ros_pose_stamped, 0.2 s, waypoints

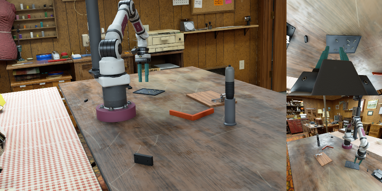R 251 365 63, -10 -18 -98, 55 -83 10, 34. Camera -315 -1402 450, 29 92 -25, 95 -32 -7
pose: {position: {x: 0.2508, y: 0.3655, z: 0.0626}, orientation: {x: 0.954, y: 0.281, z: -0.074, w: 0.075}}
gripper: {position: 0.0341}

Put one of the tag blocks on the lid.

pose: {position: {x: 0.2271, y: 0.4091, z: 0.0578}, orientation: {x: 0.968, y: 0.247, z: -0.039, w: 0.036}}
